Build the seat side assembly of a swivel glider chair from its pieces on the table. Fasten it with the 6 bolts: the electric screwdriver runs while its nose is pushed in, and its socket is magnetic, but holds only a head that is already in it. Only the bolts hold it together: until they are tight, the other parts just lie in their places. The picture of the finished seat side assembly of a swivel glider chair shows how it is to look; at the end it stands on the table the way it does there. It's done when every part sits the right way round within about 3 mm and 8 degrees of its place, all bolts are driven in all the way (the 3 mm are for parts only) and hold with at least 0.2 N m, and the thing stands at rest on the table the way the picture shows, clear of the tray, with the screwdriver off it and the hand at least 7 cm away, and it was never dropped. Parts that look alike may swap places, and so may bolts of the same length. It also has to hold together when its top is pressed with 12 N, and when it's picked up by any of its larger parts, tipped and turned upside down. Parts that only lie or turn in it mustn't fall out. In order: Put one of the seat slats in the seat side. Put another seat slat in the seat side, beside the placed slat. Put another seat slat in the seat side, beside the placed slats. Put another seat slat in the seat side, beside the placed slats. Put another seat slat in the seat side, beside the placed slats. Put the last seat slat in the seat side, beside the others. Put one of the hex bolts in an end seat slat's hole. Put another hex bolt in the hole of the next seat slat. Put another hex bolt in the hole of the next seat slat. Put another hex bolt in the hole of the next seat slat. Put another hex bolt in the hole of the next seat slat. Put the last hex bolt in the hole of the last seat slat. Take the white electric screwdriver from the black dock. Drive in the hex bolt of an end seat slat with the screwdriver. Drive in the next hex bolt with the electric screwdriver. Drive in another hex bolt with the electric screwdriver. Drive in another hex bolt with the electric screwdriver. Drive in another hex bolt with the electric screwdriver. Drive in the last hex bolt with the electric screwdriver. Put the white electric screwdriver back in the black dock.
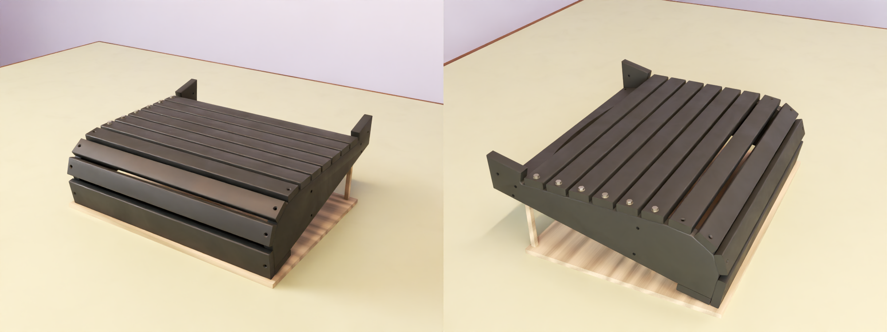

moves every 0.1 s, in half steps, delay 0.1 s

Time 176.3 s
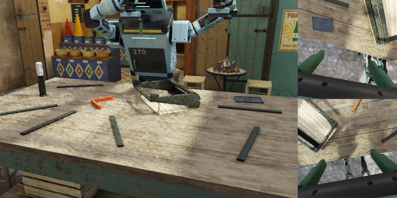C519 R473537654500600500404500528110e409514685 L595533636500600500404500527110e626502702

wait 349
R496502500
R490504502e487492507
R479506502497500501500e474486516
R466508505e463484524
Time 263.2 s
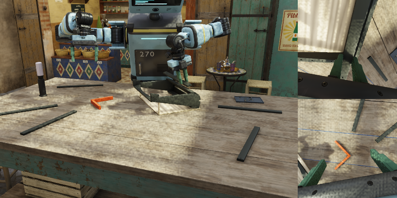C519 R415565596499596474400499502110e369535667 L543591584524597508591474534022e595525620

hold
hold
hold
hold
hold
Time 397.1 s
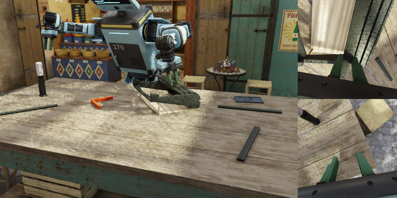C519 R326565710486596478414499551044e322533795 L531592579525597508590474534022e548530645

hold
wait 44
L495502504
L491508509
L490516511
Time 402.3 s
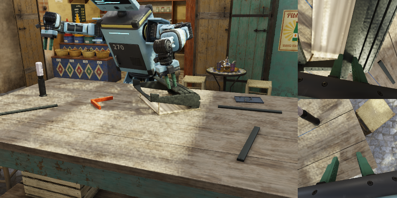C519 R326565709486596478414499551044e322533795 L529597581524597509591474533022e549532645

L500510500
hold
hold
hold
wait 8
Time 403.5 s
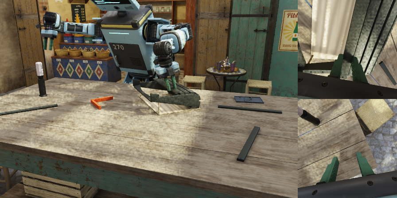C519 R326565710486596478414499551044e322533795 L529599581524597508591474533022e549533644

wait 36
L499500502
L499502502
L500504500
L500508500
L500508500
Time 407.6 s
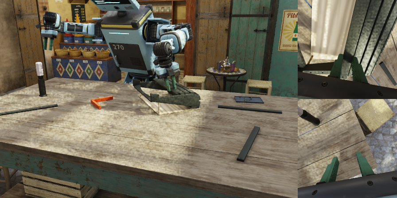C519 R326565710486596478414499551044e322533795 L529600581524597508591474533022e549533645

hold
L500502500500500500515
L500502500500500500506
hold
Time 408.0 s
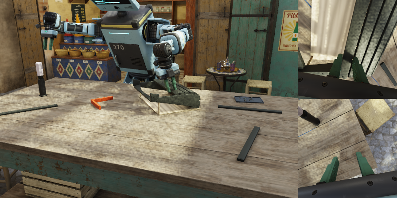C519 R326565710486596478414499551044e322533795 L529601581524597508591474533032e549533644

hold
L498498499
L497496501
L499488502
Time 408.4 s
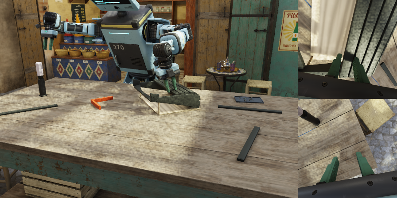C519 R326565710486596478414499551044e322533795 L528601581524597509591474533028e548534644

L502480501499500502500
L500472500502500505516
L497466501507498508500
L495462502511498514500
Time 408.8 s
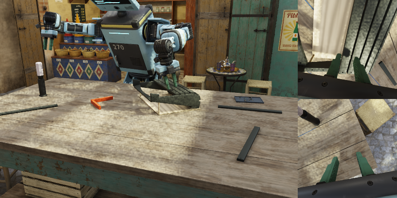C519 R326565710486596478414499551044e322533795 L528597581523597509591476533031e549532645

L495460504512498520500
L495460504515496523500
L494460504517496524500
L494464504517498524500
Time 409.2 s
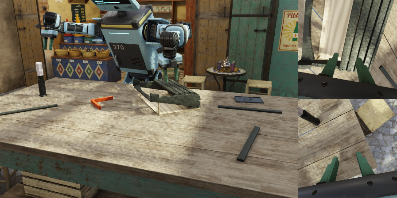C519 R326565710486596478414499551044e322533795 L527587582506598520593488533044e548531645

L494468504516498522500
L496476503511498517500
L497484501508498511500
L499492502
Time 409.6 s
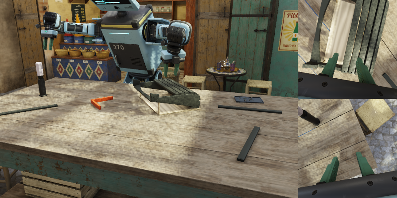C519 R326565710486596478414499551044e322533795 L526581583491595530594499534044e544530643

L497496501501500503500
L500498500
hold
hold
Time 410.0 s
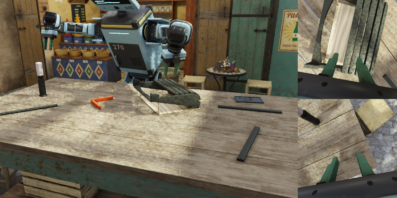C519 R326565710486596478414499551044e322533795 L526580583489594531594500534044e543530642

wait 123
R498500499 L496500503500498500500
R495500497501502498500 L493498505499496497500e511490505
R489502495501508498493 L486494515499492497500
R480502490502512496500 L473490527497488496500
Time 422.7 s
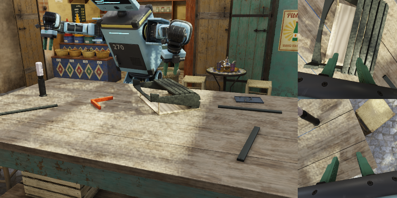C519 R325565709486597478415500552044e322532795 L525580584489595530593499535044e544530643

R473504486503516495500 L463486537498482495500
R467504481504520493500 L452480545496476494500
R461508480505524491500 L446480549496472494500
R454508476505528491500 L439478550496468494500e527488518
